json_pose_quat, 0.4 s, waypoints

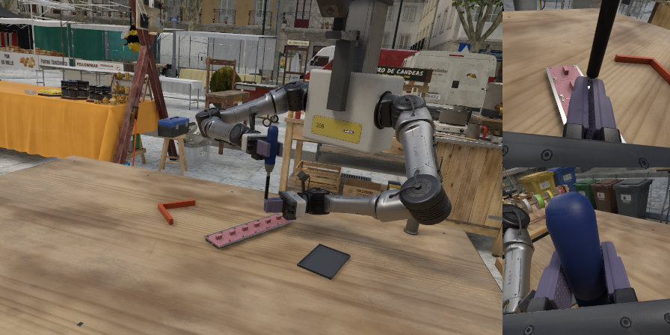R 484 44 272, 26 96 2, 96 -26 0, 31. L 471 42 93, 90 -43 0, -43 -90 0, 3. Base. Camera 1240 689 501, -69 -66 -28, -71 70 9
{"right": {"position": [0.484, 0.044, 0.272], "rotation": [0.434, -0.558, -0.424, -0.566], "gripper": 0.031}, "left": {"position": [0.471, 0.042, 0.093], "rotation": [0.156, 0.691, -0.156, 0.688], "gripper": 0.003}, "base": [0.000, 0.000, 0.000]}

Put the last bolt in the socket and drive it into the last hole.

{"right": {"position": [0.482, 0.046, 0.270], "rotation": [0.433, -0.558, -0.424, -0.567], "gripper": 0.000}, "left": {"position": [0.471, 0.042, 0.094], "rotation": [0.157, 0.691, -0.156, 0.688], "gripper": 0.005}}
